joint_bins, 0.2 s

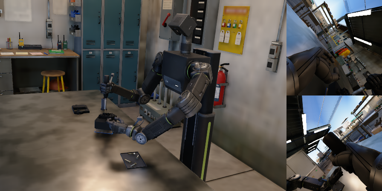R joints 12 20 -3 105 106 -58 18, 482 -90 276, -25 97 6, 96 24 17, 0, tips 31 54 86, 16 29 61, 5 27 61, -7 23 58, -18 23 58. L joints 70 44 -121 90 -98 -53 -91, 534 86 157, 7 -98 20, -100 -7 2, 8, tips 14 -24 90, 15 -55 92, 5 -36 62, -8 -34 55, -18 -33 50. Torso joints 713. Base. Camera 1020 1390 699, -43 -86 -28, -90 43 6

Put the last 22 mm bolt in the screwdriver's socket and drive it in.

127 127 129 125 130 126 124 0 128 128 128 128 128 128 128 128 128 128 128 128 128 128 128 128 128 128 128 128 128 128 26 128 128 128 128 128 128 128 128 128 128 128 128 128 128 128 128 128 128 128
